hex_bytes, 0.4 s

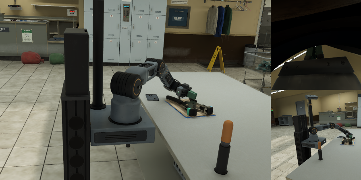R 390 501 1584, 72 17 -67, 68 0 73, 5. Base. Camera 567, 1 29 96, 100 -5 0

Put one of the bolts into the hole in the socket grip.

8138067F47FF7C6815C9D800800800
